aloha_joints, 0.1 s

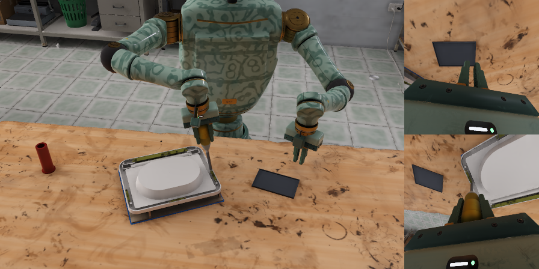R joints 103 35 -94 98 128 -97 86, 502 -121 197, -4 16 -99, 8 -98 -16, 33. L joints 63 29 -49 92 112 -140 60, 532 189 122, 0 0 -100, 64 77 0, 11. Torso joints 283. Base. Camera 1461 -178 937, -80 4 -60, 5 100 0
[1.107, 0.502, -0.856, 1.607, 1.950, -2.450, 1.056, 0.10, 1.792, 0.607, -1.640, 1.705, 2.233, -1.687, 1.509, 0.30, 0.283, 0.000, 0.000, 0.000]

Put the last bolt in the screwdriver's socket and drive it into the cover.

[1.107, 0.502, -0.856, 1.609, 1.951, -2.450, 1.056, 0.10, 1.797, 0.602, -1.645, 1.704, 2.236, -1.694, 1.518, 0.00, 0.284, 0.000, 0.000, 0.000]
